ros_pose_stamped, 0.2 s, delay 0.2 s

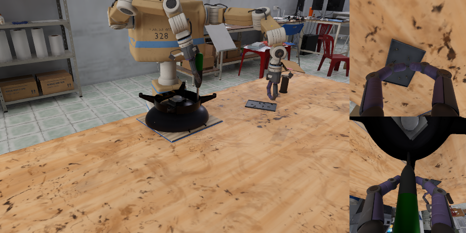R 513 -7 204, 15 34 -93, -91 42 1, 26, tips 0 -21 146, 0 21 146. L 488 396 47, 1 0 -100, 95 -31 1, 6, tips 0 12 130, 0 -11 130. Base. Camera 1518 -424 542, -86 26 -43, 30 96 0
right_pose: {position: {x: 0.5128, y: -0.0065, z: 0.2036}, orientation: {x: -0.527, y: 0.829, z: 0.104, w: 0.155}}
right_gripper: {position: 0.0256}
right_thumb: {thumb_x: 0.0000, thumb_y: -0.0211, thumb_z: 0.1456}
right_index: {index_x: 0.0000, index_y: 0.0211, index_z: 0.1457}
left_pose: {position: {x: 0.4884, y: 0.3964, z: 0.0466}, orientation: {x: 0.810, y: 0.587, z: 0.005, w: 0.001}}
left_gripper: {position: 0.0062}
left_thumb: {thumb_x: 0.0000, thumb_y: 0.0118, thumb_z: 0.1303}
left_index: {index_x: 0.0000, index_y: -0.0110, index_z: 0.1302}
base: {forward: 0.0000, left: 0.0000, turn_left: 0.000}

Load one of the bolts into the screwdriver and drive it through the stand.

right_pose: {position: {x: 0.5133, y: -0.0071, z: 0.2006}, orientation: {x: -0.527, y: 0.829, z: 0.104, w: 0.155}}
right_gripper: {position: 0.0107}
right_thumb: {thumb_x: 0.0000, thumb_y: 0.0058, thumb_z: 0.1332}
right_index: {index_x: 0.0000, index_y: -0.0176, index_z: 0.1240}
left_pose: {position: {x: 0.4887, y: 0.3959, z: 0.0466}, orientation: {x: 0.810, y: 0.587, z: 0.005, w: 0.001}}
left_gripper: {position: 0.0063}
left_thumb: {thumb_x: 0.0000, thumb_y: 0.0119, thumb_z: 0.1304}
left_index: {index_x: 0.0000, index_y: -0.0103, index_z: 0.1301}
base: {forward: 0.0000, left: -0.0002, turn_left: 0.000}
